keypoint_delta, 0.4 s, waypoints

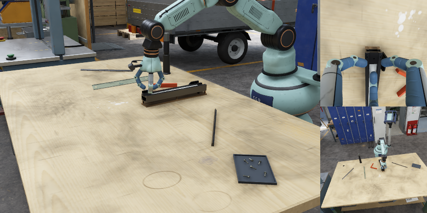R -48 425 1365, -7 99 9, -7 -10 99, 32, tips 0 -24 132, 23 14 133, -18 10 131. Base. Camera 489, 0 34 94, 100 1 0

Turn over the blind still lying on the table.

R492491511515495482515506473t500501500i499499499m498501501 B500500500
